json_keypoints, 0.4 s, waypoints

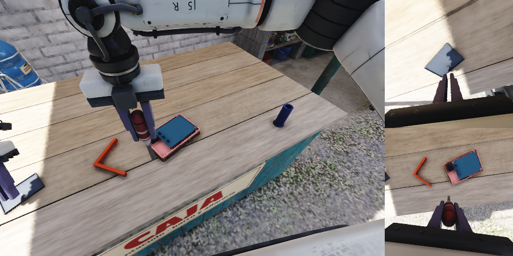R 414 52 245, 1 0 -100, -1 -100 0, 30. L 421 500 47, -48 -1 -88, 1 -100 1, 9. Base. Camera 146 -15 557, 64 -13 -76, -20 -98 0
{"right": {"points": [412.8, 52.1, 365.4, 413.9, 76.5, 245.3, 413.7, 26.6, 245.6]}, "left": {"points": [478.1, 501.8, 152.6, 421.2, 485.8, 47.2, 420.8, 514.8, 47.0]}, "base": [0.0, 0.0, 0.000]}

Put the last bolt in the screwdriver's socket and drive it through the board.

{"right": {"points": [412.7, 52.0, 366.1, 413.6, 61.7, 246.0, 413.5, 41.2, 246.1]}, "left": {"points": [478.3, 505.0, 126.8, 422.8, 484.0, 21.5, 419.8, 512.8, 21.3]}, "base": [0.0, 0.1, 0.000]}
